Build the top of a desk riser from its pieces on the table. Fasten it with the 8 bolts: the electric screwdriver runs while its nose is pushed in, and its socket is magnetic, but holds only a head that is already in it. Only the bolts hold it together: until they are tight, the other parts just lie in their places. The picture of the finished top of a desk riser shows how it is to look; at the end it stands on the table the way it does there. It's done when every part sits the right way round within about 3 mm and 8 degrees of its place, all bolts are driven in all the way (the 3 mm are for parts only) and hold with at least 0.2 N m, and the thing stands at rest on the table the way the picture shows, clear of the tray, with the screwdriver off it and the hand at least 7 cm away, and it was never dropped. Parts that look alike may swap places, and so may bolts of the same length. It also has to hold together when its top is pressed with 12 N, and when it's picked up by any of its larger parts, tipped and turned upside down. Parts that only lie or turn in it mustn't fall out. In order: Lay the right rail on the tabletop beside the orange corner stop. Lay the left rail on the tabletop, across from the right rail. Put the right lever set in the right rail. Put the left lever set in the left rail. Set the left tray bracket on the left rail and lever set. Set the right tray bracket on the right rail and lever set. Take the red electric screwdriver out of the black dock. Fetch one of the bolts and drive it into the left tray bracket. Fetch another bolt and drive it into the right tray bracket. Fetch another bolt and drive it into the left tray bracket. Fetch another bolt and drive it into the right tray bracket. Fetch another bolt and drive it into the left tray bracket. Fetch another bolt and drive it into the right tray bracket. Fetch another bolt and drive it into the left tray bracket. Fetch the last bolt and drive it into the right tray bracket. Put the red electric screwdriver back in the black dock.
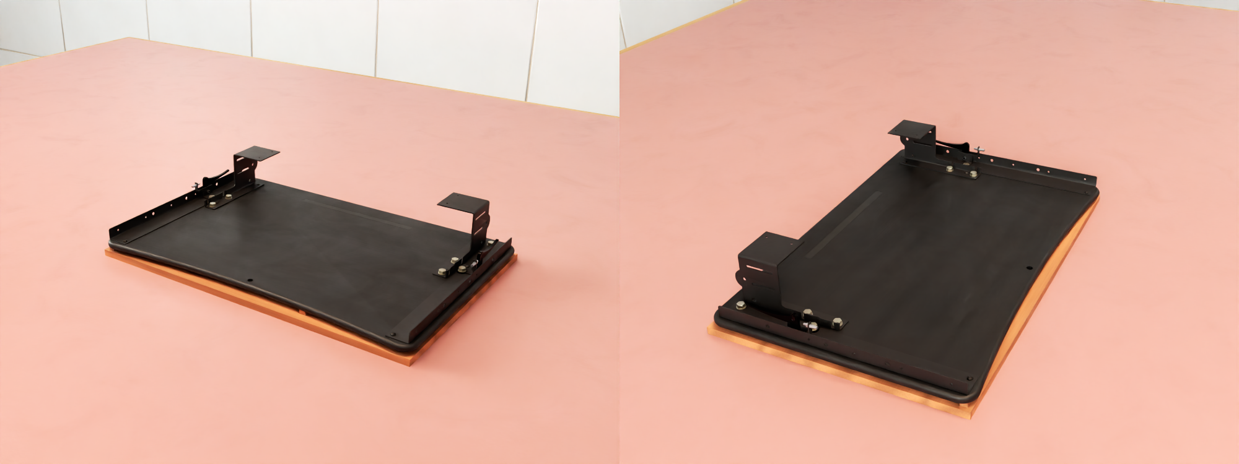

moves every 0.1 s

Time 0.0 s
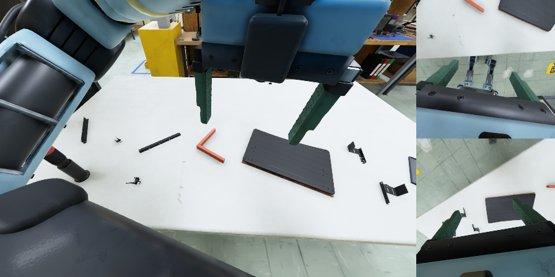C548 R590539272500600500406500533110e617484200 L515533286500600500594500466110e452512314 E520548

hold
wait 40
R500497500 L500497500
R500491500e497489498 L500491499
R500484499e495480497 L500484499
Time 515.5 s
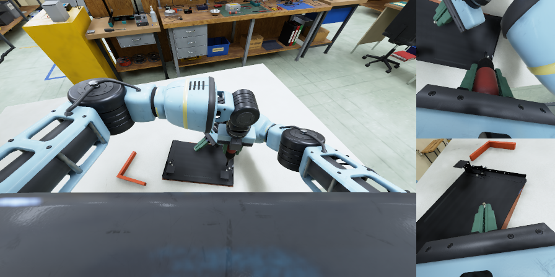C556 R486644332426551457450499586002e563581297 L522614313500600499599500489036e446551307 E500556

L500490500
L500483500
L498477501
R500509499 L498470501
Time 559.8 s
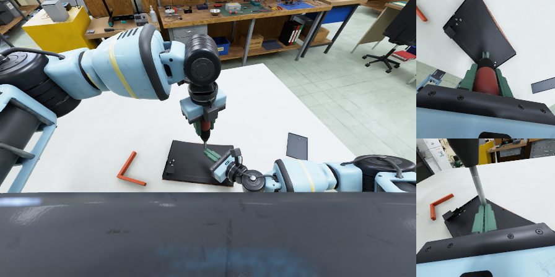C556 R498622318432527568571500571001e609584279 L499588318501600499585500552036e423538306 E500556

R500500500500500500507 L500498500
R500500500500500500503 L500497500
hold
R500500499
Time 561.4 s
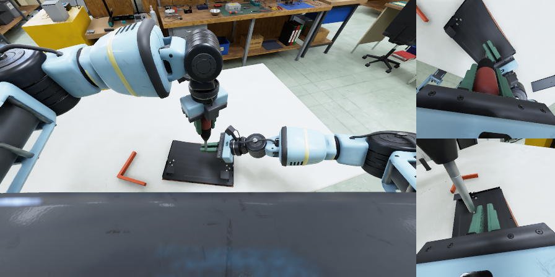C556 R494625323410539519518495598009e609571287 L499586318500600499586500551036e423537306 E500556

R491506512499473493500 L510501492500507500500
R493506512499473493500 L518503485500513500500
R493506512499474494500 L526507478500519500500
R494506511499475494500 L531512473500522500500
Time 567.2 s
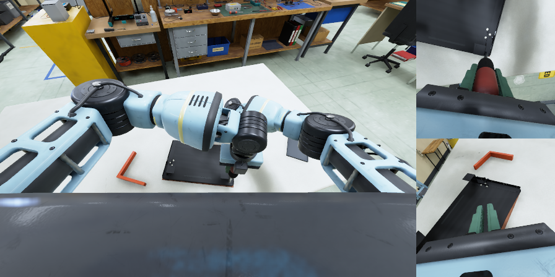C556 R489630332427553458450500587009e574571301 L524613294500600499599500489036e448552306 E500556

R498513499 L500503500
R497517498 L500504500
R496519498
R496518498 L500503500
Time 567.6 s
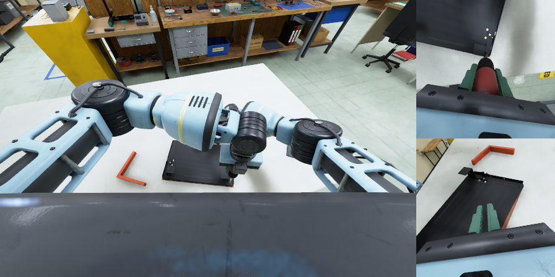C556 R487638331427553458450500587009e570575300 L524614294500600499599500489036e448552306 E500556

R497517499
R497512500
R498509499
R499506499 L500503500
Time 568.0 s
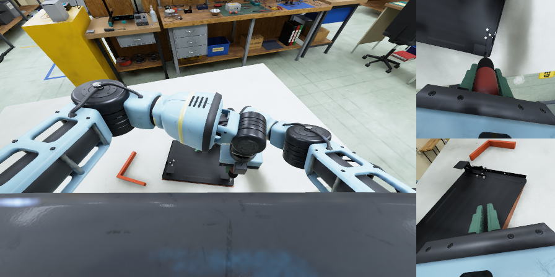C556 R486643331427553458450500587009e566578298 L524614294500600499599500489036e448552306 E500556

R500505500
R500506500
R500509500 L500503500
R501510500
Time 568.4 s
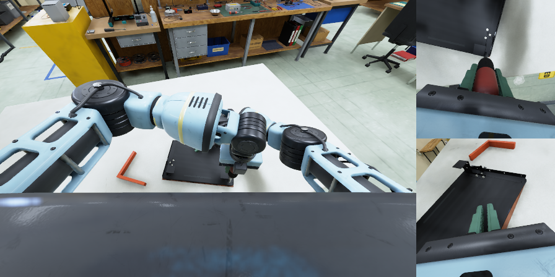C556 R485644332426552458450499587009e563579298 L523614294500600500599500489036e448552306 E500556

R502510499
hold
L500503500
L500503500
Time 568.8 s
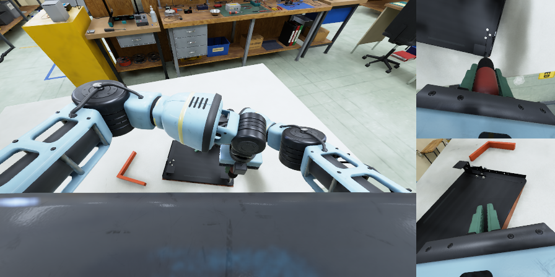C556 R486644331425551457450499587009e563580298 L523614294500600500599500489036e448552306 E500556

hold
hold
L500503501
hold
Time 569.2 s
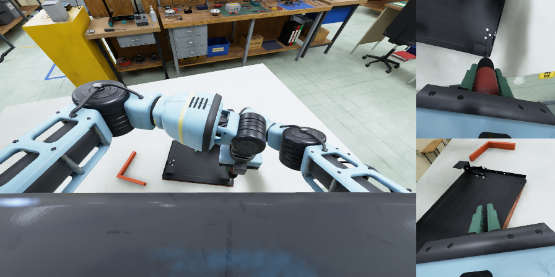C556 R486644331425551457450499587009e563580298 L523615294500600500599500489036e448552306 E500556

hold
hold
hold
hold
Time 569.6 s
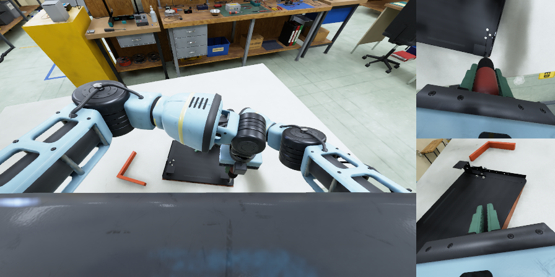C556 R486644331425551457450499587009e563580298 L523615294500600499599500489036e448552306 E500556

L500503501
hold
hold
L500503500
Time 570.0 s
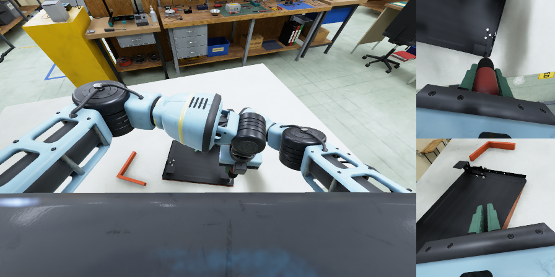C556 R486644331425551457450499587009e563580298 L523615294500600499600500490036e448552306 E500556

hold
hold
L500503501499501500500
hold
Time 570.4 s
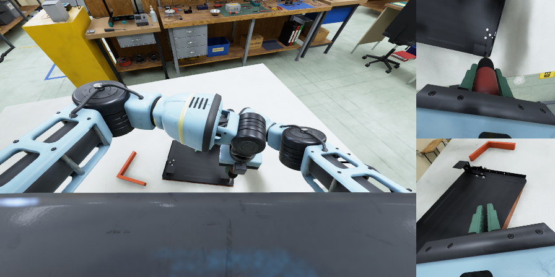C556 R486644331425551457450499587009e563580298 L523615295500600499599500489036e448552306 E500556

hold
hold
hold
L499502500
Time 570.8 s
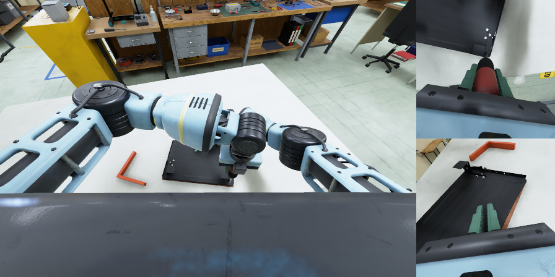C556 R486644331425551457450499587009e563580298 L523615294500600499599500489036e448552306 E500556

L500500500
R502510500 L500498500
L500496501
R503511500 L500494501
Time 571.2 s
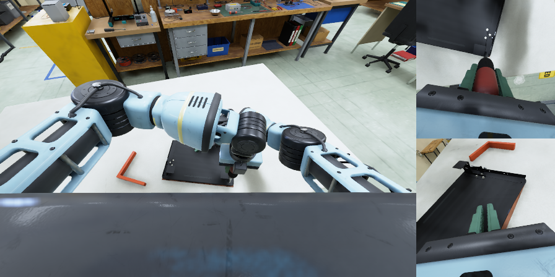C556 R485643331425551457450499587009e563580298 L523614294500600499599500489036e447552306 E500556

R503511499 L500490501
L500484500
R502511498 L501478500
L501472501e501482501
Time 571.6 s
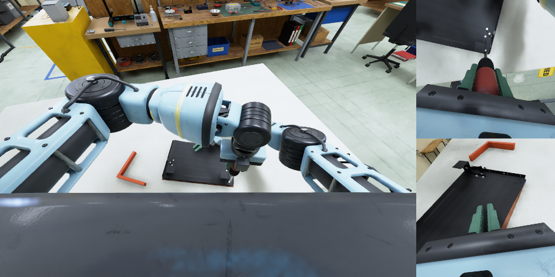C556 R486643332425551458450499587009e563580298 L524607294500600499599500489036e448549307 E500556

R502510498 L502466501
R502506498 L502460500
R502502498 L501457500
R504490501 L501460500
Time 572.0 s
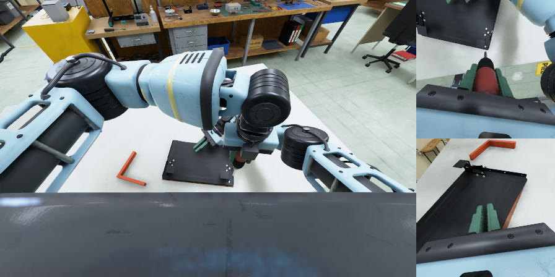C556 R486644331426552458450500587009e564579298 L524591294500600499599500488036e448540307 E500556

R506476503 L502469500
R507471503 L501483500
R505476502e515483506 L500494500
R503486502
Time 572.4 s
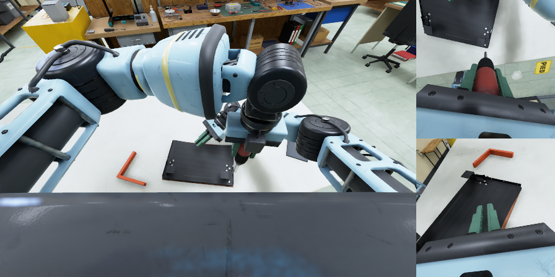C556 R489632332427554458450500587009e573572300 L524582294500600499599500488036e449535306 E500556

R501495501
R500500499
hold
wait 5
R501501500
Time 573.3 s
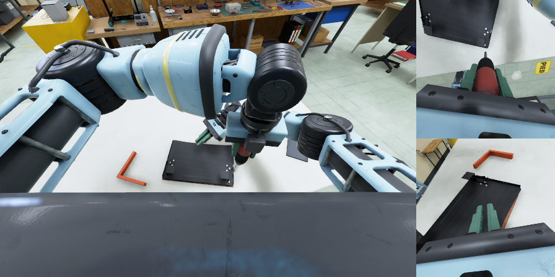C556 R489632332427553458450500587009e573571301 L524582294500600499599500488036e449535306 E500556

R505501500500501499500 L497498503
R512501501500502497500 L493496507
R523501503501503495500 L487493513
R533502505501505492500 L481490519e479493501
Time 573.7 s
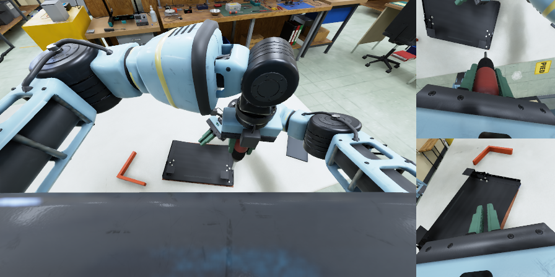C556 R493632333427556459452501588009e579570301 L522581296500600499599500488036e445535307 E500556

R542503506501507490500 L475488525
R547503506501507489500 L471486528
R551503507502508489500 L469485530
R553502507502508489500e534479493 L470485530
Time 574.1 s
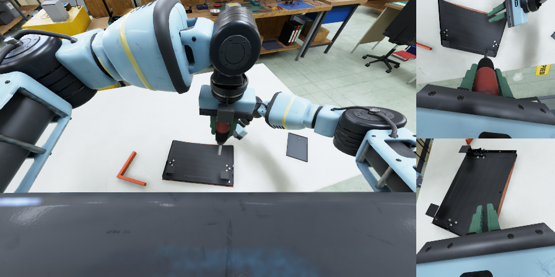C556 R515633336434569470464506593009e595562298 L509575309500600499599499488036e433532307 E500556

R553501507501508488500 L474487527
R552500507501508488500 L479489522
R550501507501507488500 L486492515
R551502508501507488500 L491495510
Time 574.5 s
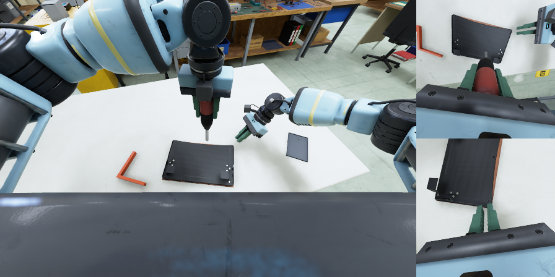C556 R538633339444580479477509597009e607554294 L500571319500600499599500488036e426531306 E500556

R551502507502508489500
R551503506502508488500e518484490 L499499501
R552502506501508488500
R553499507501508488500
